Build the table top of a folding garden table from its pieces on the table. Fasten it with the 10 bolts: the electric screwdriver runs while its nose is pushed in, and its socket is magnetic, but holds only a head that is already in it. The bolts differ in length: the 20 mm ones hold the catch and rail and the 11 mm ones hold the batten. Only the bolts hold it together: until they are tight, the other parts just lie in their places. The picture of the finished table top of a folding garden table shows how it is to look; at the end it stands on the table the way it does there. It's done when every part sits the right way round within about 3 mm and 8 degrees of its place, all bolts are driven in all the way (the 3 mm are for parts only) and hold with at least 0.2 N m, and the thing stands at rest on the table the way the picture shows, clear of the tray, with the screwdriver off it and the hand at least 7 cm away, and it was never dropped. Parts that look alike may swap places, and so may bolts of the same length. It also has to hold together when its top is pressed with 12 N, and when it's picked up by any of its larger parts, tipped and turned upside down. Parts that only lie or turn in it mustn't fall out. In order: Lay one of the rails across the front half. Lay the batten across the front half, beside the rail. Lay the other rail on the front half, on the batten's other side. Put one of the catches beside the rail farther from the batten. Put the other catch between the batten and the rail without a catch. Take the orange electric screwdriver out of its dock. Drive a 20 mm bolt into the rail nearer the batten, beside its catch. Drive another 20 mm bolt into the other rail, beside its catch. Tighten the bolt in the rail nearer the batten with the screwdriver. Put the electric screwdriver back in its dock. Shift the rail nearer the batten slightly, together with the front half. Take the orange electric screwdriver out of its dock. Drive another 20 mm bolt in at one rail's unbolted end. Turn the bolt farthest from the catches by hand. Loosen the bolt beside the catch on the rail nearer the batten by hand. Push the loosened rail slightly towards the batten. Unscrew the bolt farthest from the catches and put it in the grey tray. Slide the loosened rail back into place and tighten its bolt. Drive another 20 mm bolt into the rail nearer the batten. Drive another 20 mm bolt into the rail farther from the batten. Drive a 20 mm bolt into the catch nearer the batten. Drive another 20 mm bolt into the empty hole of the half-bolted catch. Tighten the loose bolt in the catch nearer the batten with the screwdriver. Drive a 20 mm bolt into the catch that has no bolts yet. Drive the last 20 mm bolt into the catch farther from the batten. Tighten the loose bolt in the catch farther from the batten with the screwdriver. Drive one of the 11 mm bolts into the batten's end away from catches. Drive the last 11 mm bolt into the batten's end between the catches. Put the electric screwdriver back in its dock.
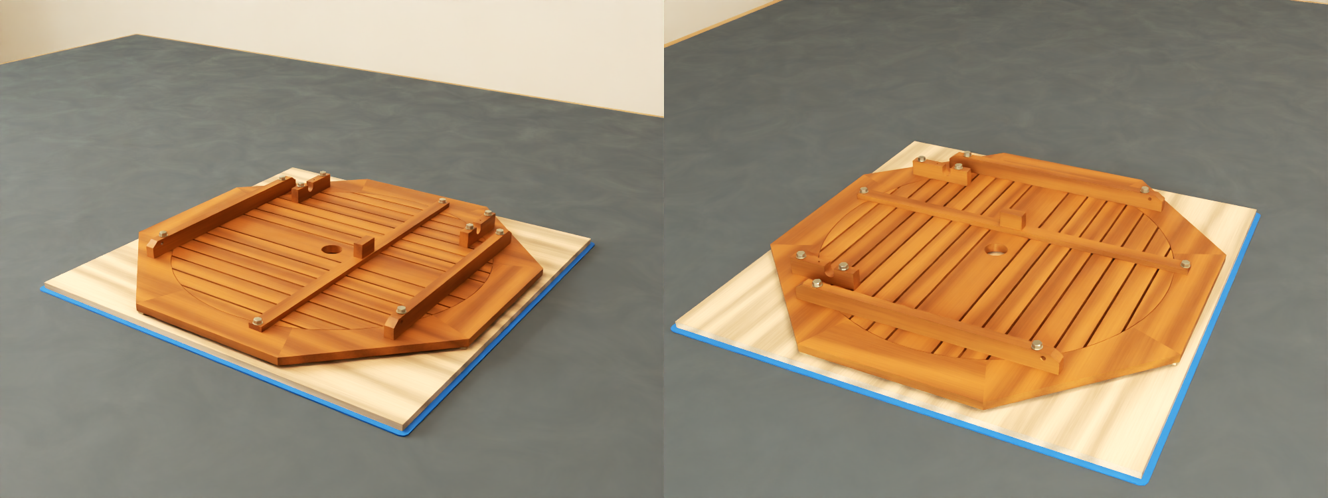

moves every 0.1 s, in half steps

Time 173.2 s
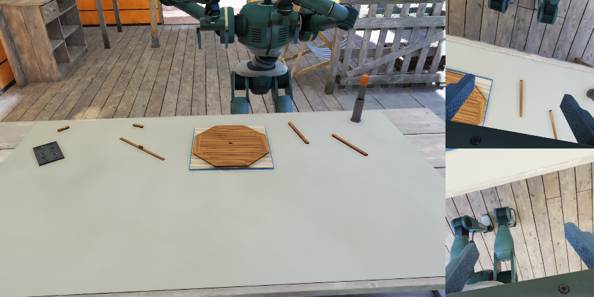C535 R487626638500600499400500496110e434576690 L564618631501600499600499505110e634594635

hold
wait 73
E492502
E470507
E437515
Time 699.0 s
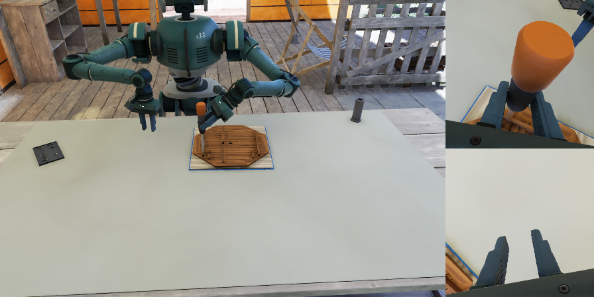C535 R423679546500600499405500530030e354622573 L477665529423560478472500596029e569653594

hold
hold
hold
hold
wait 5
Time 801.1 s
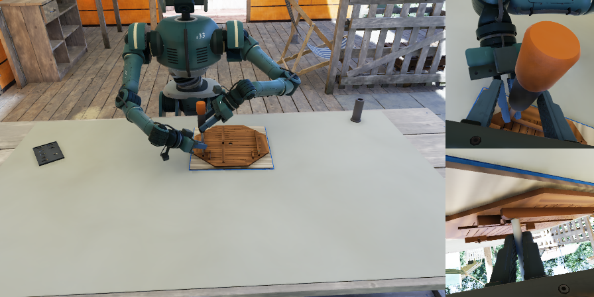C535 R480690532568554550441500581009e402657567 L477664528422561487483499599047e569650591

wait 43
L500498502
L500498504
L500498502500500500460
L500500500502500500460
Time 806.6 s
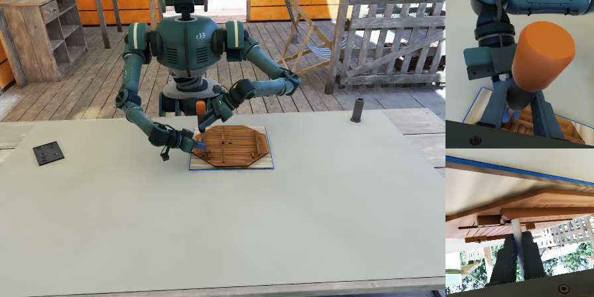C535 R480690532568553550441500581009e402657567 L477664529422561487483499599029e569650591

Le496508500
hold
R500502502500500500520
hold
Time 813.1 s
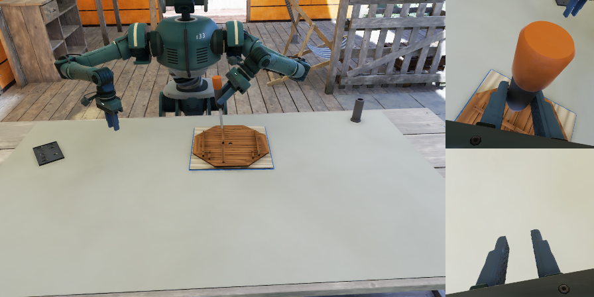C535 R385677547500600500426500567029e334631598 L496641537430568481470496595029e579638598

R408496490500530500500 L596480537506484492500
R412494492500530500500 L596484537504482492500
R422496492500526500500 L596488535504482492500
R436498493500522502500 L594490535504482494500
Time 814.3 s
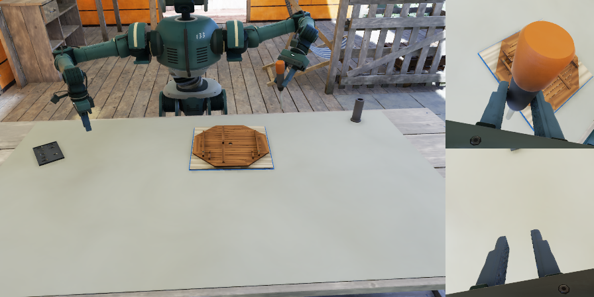C535 R362676545500600500447500585029e328625611 L557637561451576458431495572029e590603658

L594496537500478498500
L596496539498478498500
R500500500 L598498539498478500500
L600502539498478500500
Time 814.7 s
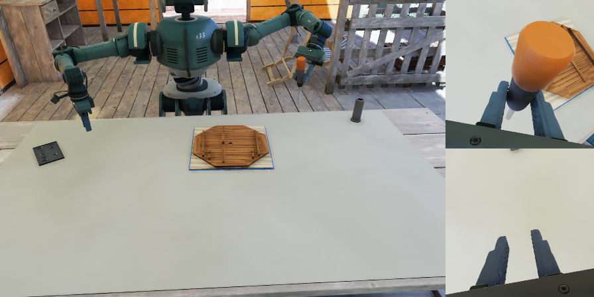C535 R362676545500600500447500585029e328625611 L579636569458576450420496560029e585598670

L600504535496476500500
L597502533496476500500
L597502533496476500500
L596502535494476500500
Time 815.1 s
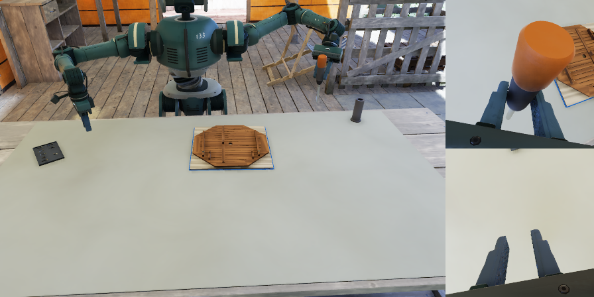C535 R362676545500600500447500585029e328625611 L600637576468574441411497545029e582598676

L596502537494476502500
L596502539494476502500
L598502539492476500500
L598502539492476500500
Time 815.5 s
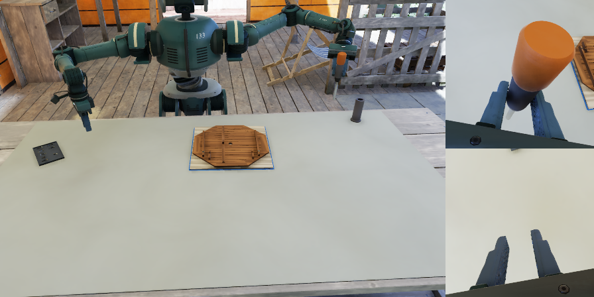C535 R362676545500600500447500585029e328625611 L622638585479570432404499528029e581600679

L596502539492474502500
L596502537492474500500
L596504537492474500500
L594504537490476500500
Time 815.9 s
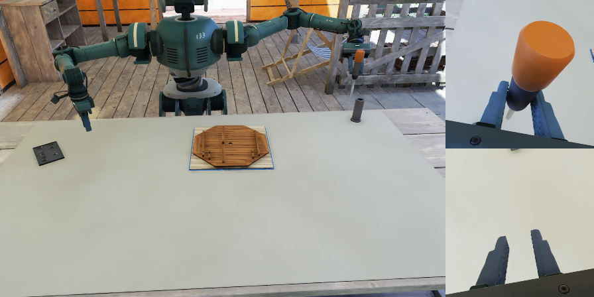C535 R362676545500600500447500585029e328625611 L643639594492565425400499509029e583603677

L588504534490478500500
L575504528492480500500
L551502520496486500500
L529498511496492500500
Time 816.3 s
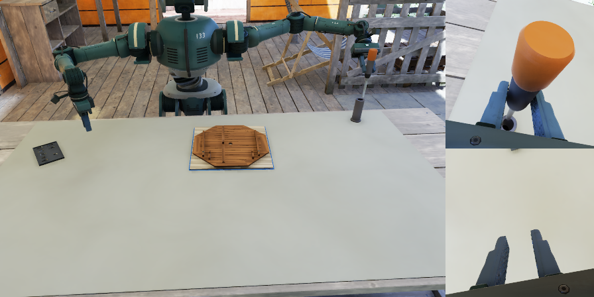C535 R362676545500600500447500585029e328625611 L658640599502562421400499497029e586607673

L512498505498496500500
hold
hold
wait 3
L500498502
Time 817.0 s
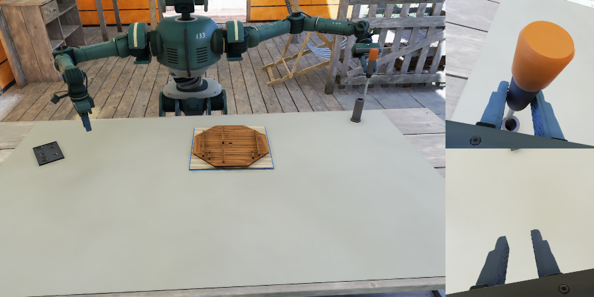C535 R362676545500600500447500585029e328625611 L658640600503561421400499496029e586607672

L500496504
L500496504
L502498504498500500500
hold
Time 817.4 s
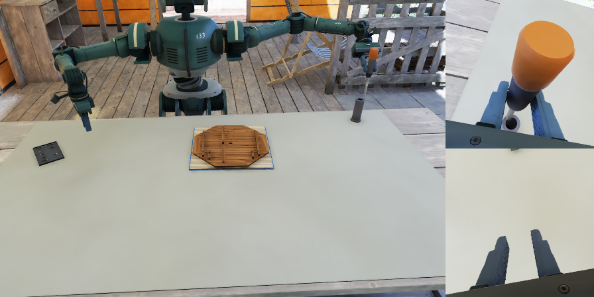C535 R362676545500600500447500585029e328625611 L659640600503561421400499496029e586608672

L500498502
hold
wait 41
L496502502
L494504504
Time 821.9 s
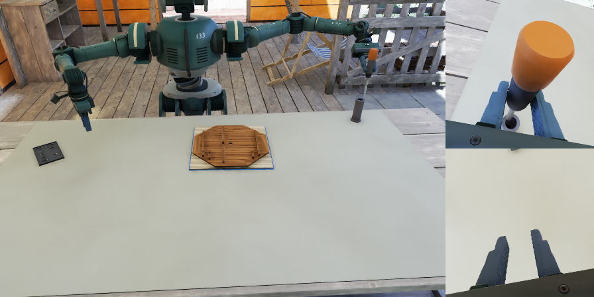C535 R362676545500600500447500585029e328625611 L658640601503561421400499496029e586608673

L492504506
L492504504
L492506504
L494506504
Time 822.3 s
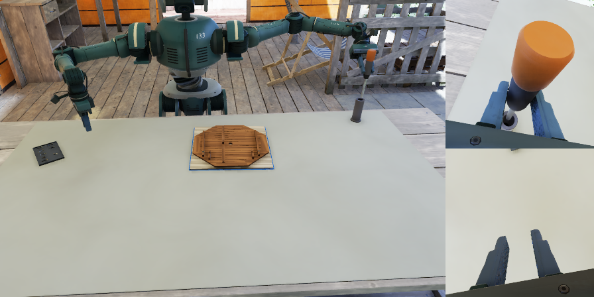C535 R362676545500600500447500585029e328625611 L657642602503561421400499496029e585608675

L496506504
L496506504
L498508502
L498510500
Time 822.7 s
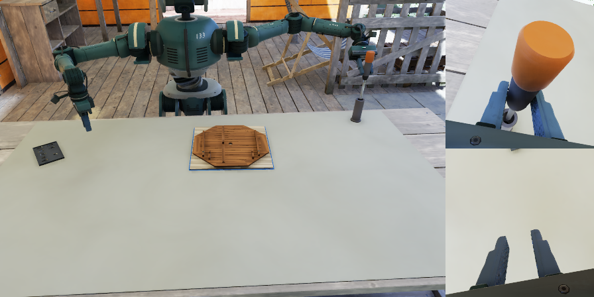C535 R362676545500600500447500585029e328625611 L656644602503561421400499496029e584608676

L498510500
L500508500
L500504500
hold
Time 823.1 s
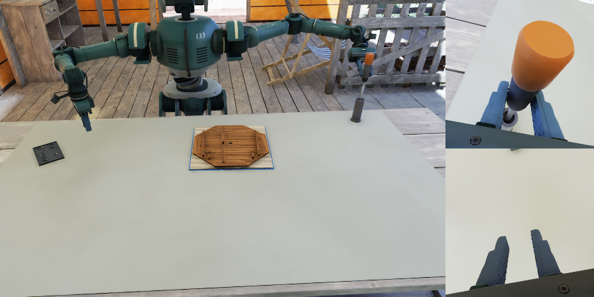C535 R362676545500600500447500585029e328625611 L656646602503561421400499496029e584609676

hold
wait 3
L500502502
L500508502
L500516500
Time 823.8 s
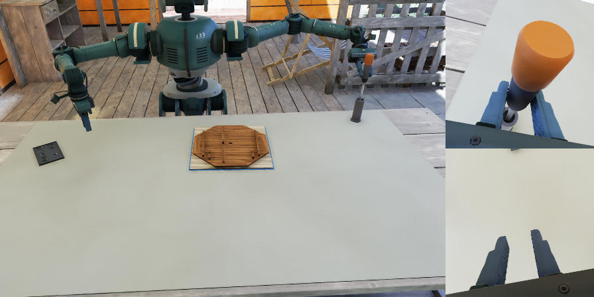C535 R362676545500600500447500585029e328625611 L656647602503561421400499496029e584609676

L500528500
L500542500
L500548500
L500552500
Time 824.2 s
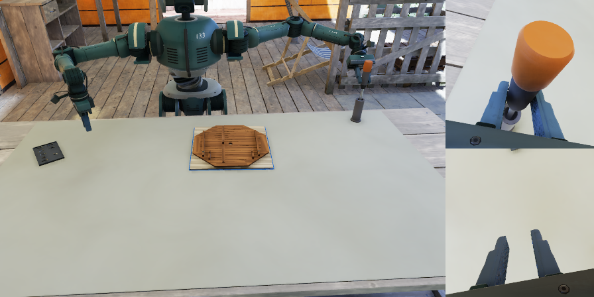C535 R362676545500600500447500585029e328625611 L656655602503561420400499496029e585613676

L500552500
L500550500
L500542502
L500530502
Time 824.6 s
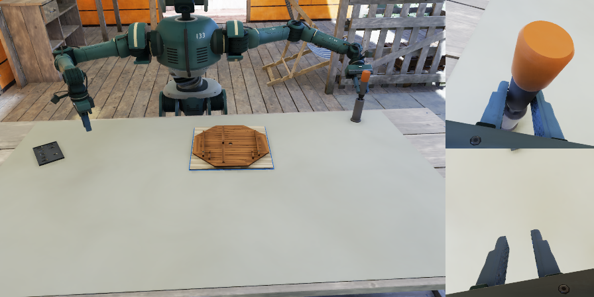C535 R362676545500600500447500585029e328625611 L656666602503561420400499496029e586617674

L500520502
L498512500
L498506500
hold
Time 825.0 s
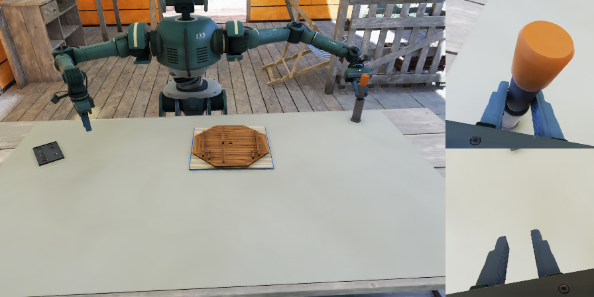C535 R362676545500600500447500585029e328625611 L656669602503561421400499496029e586618674

L500500502
L500502502500500500527
hold
L500500500
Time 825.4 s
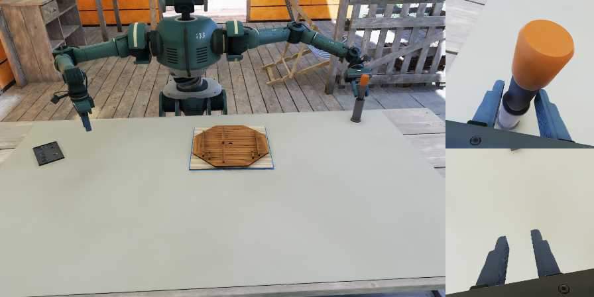C535 R362676545500600500447500585029e328625611 L656670602503560420400499496044e586619674

hold
hold
hold
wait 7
L500500506
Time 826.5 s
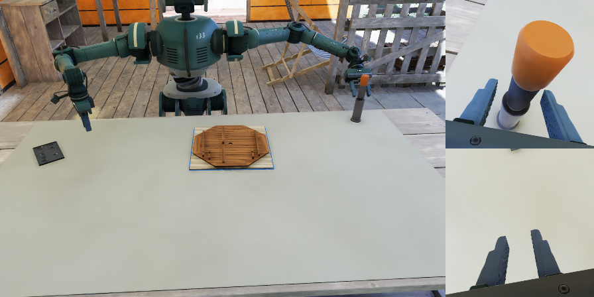C535 R362676545500600500447500585029e328625611 L656670602503561420400499496056e586619674

L499498514
L499496526
L498492542
L498484552
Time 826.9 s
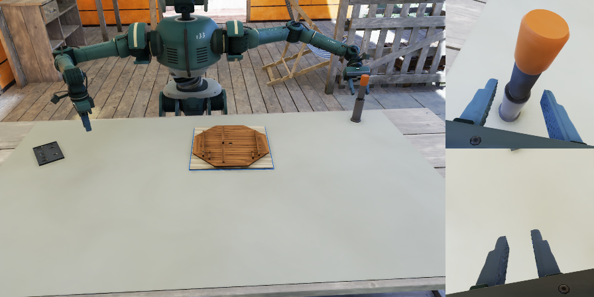C535 R362676545500600500447500585029e328625611 L656669608503561420400499496056e584618677

L497476558
L495468556
L496460552
L496464540
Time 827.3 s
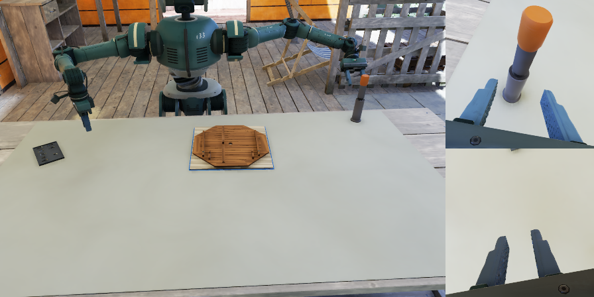C535 R362676545500600500447500585029e328625611 L655662620503561420400499496056e581615683

L499474526
L501484512
L502494504
hold
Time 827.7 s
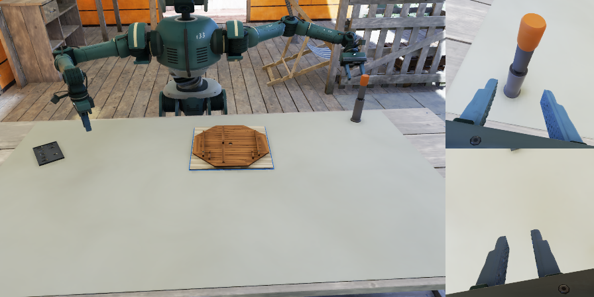C535 R362676545500600500447500585029e328625611 L655658623503561420400499496056e580613684

hold
hold
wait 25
Le498516504
Le496534506
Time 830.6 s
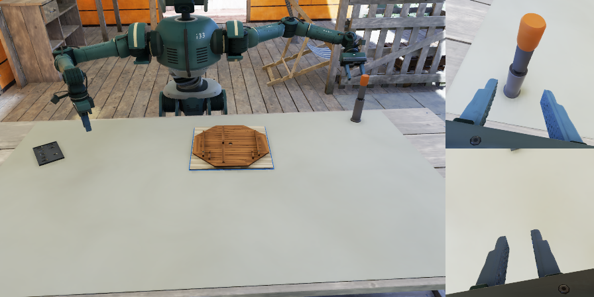C535 R362676545500600500447500585029e328625611 L655658623503560420400499496056e580615684

Re500496500 Le496540506
Le496538504
Le498536500
Le498532498
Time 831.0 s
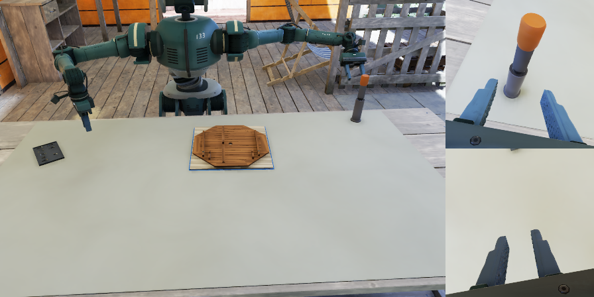C535 R362676545500600500447500585029e328625611 L655658623503560420400499496056e579623685

hold
hold
hold
hold
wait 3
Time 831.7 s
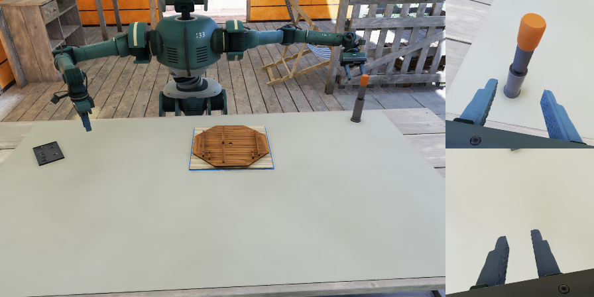C535 R362676545500600500447500585029e328624611 L655658623503560420400499496056e579625685

R500500500500500500494
R510500502500498500500 L500500506
R522502505500494500500 L499500514502500500460
R544504510500490500500 L491500522502500502460
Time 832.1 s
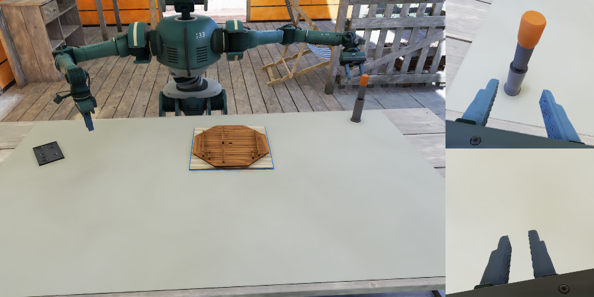C535 R366676546500600500445500583023e328625610 L655658625503561421400499496049e579625685

R567506513502484498500 L479502527504502504460
R585506516504480498500 L455504520508506510460
R593506516502478498500 L432506505509510514464
R595504519502478500500 L414508488513512519500
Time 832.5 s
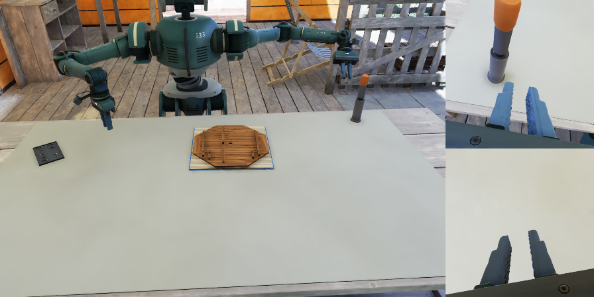C535 R384677549501600501433499574023e332628603 L643659628494565425400491501013e574623691

R593502520502476500500 L405508473517512521500
R591500522500476500500 L402508463519512519500e481476521
R591498522498476500500 L400508461521512519500
R593498522498476500500 L402508459521512517500
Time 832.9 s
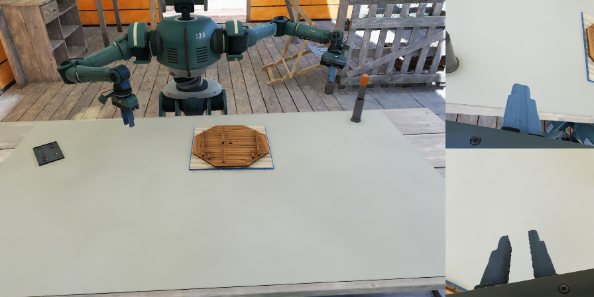C535 R404677554500600501420499560023e339634591 L622661620478574437403476507000e569617696

R595500521498476500500 L406506455521510515500
R595500519498474500500e561510435 L408508456523510515500
R597498517496474500500e565492433 L412510458523510513500
R597500517496474502500 L412512458524508509500
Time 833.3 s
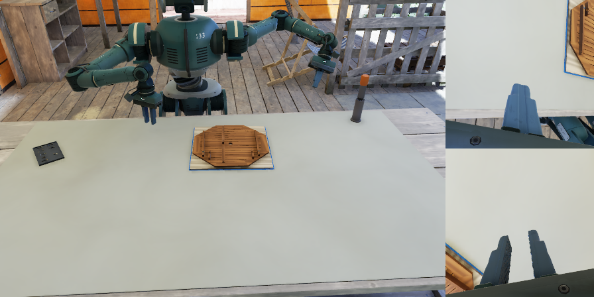C535 R426677558499600498410500544023e353636577 L602663610466581452406466508000e570609695

R595502519496476502500e577486440 L410510458524508507500
R593504518494476500500e579480446 L410510458524506507500
R593502518492474500500 L412510456524506505500
R591504518492474500500 L410508456524506503500
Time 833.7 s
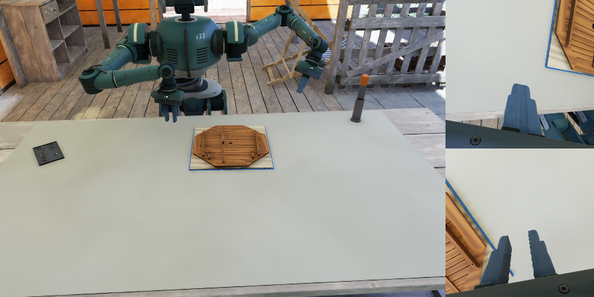C535 R446678562498600493403500526023e371633564 L582666601461587470408461506000e574602688

R589506516492476500500 L412506456524504501500
R589510516492476500500 L414506458524504499500e539492440
R589514518492476502500 L414506456524504497500
R583522518490476500500 L416506454522504495500
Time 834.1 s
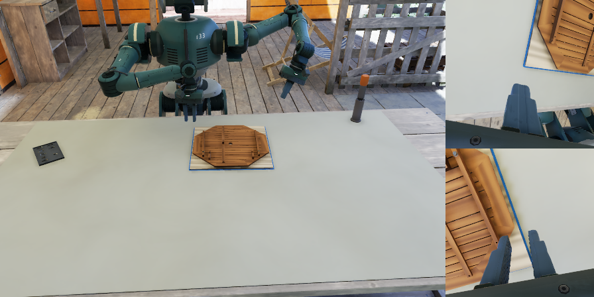C535 R466680565499599487400500508023e391634559 L563667591462592488408462501000e583599675

R573530513490478500500 L416508452520504495500
R554534509492482500500 L416510452518502493500
R534536506496488498500 L418512454518502493500
R516530503498494498500 L418510456518502491500
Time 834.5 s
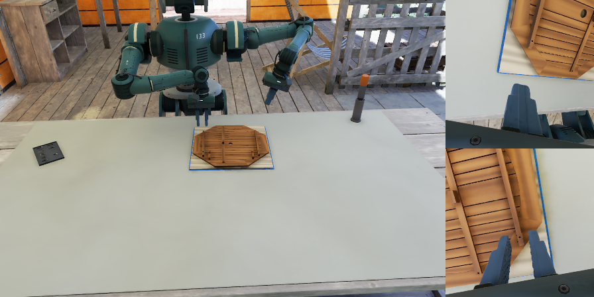C535 R476688567501598482400500496023e403636558 L545670581467594503406467499000e592608652

R506518500 L418506454517502489500
R502508500 L418508454515500489500e495592362
L416510454513500489500
L416512454513502487500e459570360
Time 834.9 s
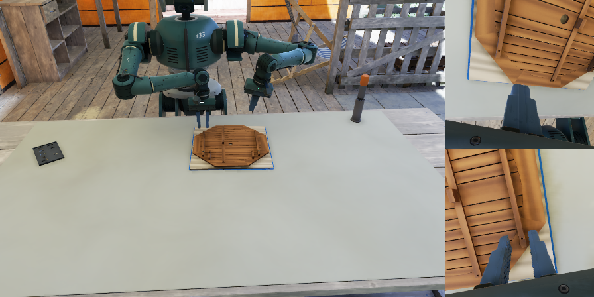C535 R477690567501598482400501496023e404637559 L527672571476596514403476497000e592627622

L416514454511502486500
L418514452509502486500
L420518452507502486500
L420518452505502486500e425510400
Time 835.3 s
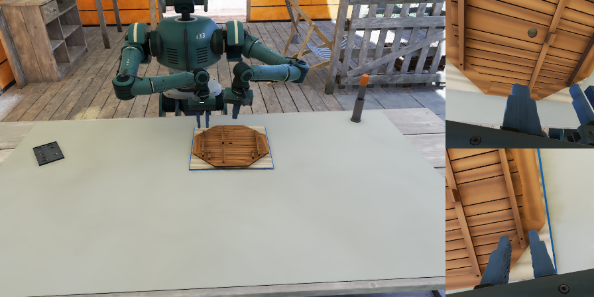C535 R477689567501598482400501496023e404637559 L509675561487597521401487497000e577638595

L418516452505502486500e422488408
L422520454503502488500e424478420
L428528459501502488500
L444534465500502490500
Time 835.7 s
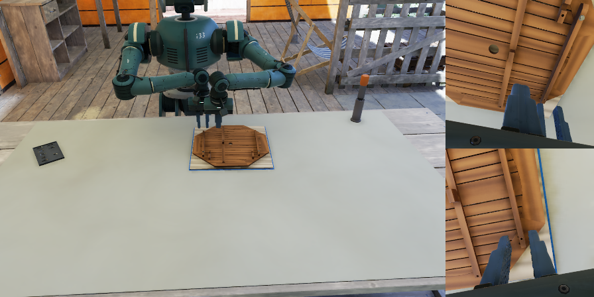C535 R476690567501598482400501496023e404637559 L493680551497597523400498498000e560635577

L459536476498502494500
L479538487498500498500
L492536496
L500528500
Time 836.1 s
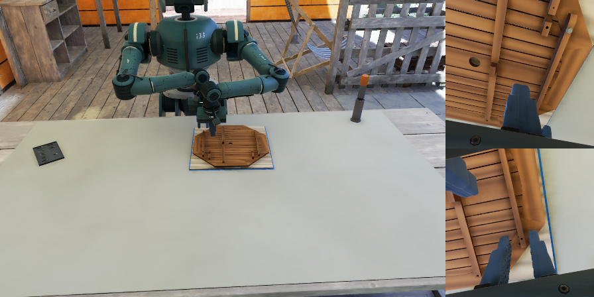C535 R477689567501598482400501496023e404637559 L489688549500597523400500498000e553639574

L502518498
L502508498
L502504500
hold
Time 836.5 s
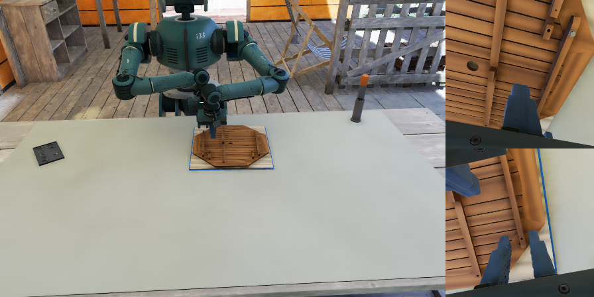C535 R476689567501598482400501496023e404637559 L489690548499597523400500498000e554640574

hold
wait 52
R500504500 L500504500
R500510500 L500512500
R500518500 L498520500
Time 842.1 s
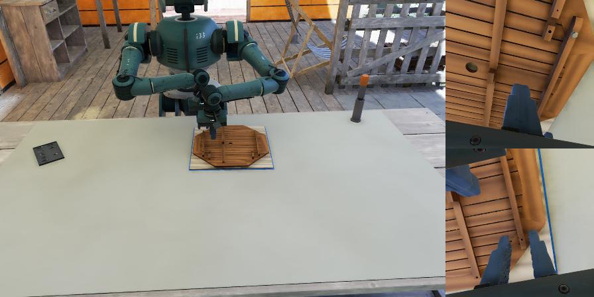C535 R477691567501598482400501496023e404638559 L489691548499597523400500498000e554640575

R500522500 L498526500
R498526500 L498526500
R498526498 L500522500
R500522500 L500514500
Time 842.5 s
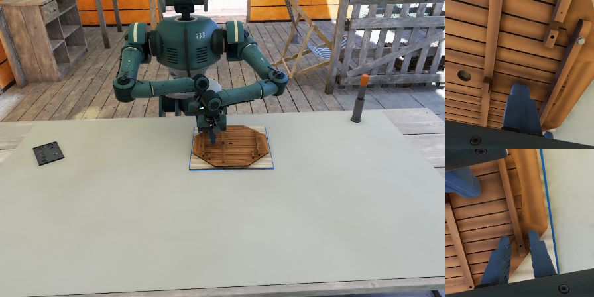C535 R476696567501598482400501496023e403640559 L489696548499597523400500498000e553642575

R500516500 L500508500
R500510500 L500504500
R500506500
hold
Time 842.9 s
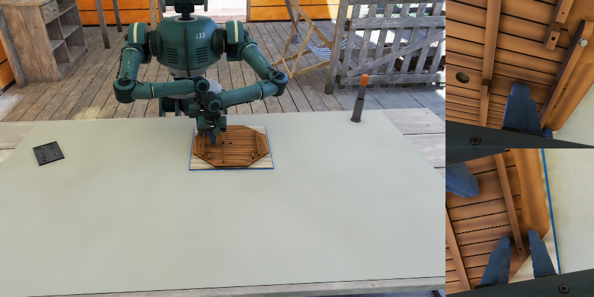C535 R476698567501598482400501496023e403641560 L489697548499597523400500498000e553643575

R500500500500500500476 L500500500
R500500500
hold
hold
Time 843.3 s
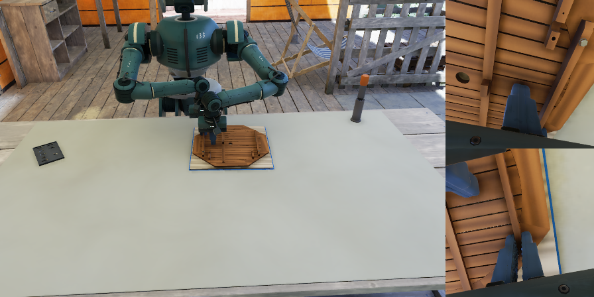C535 R476698567502598482400501496007e403641560 L489697548499597523400500498000e553643575

hold
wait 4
Re505458488
hold
hold
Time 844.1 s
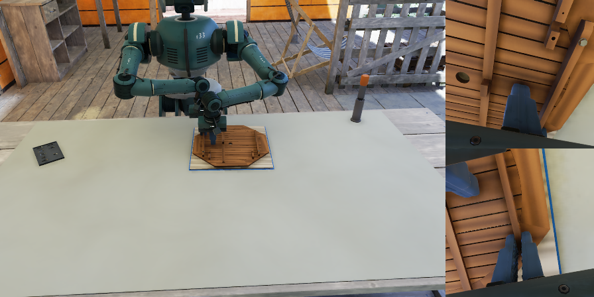C535 R476698567502598482400501496007e404636558 L489697548499597523400500498000e553643575

L500506500
L500512500
L500514500
L500520500
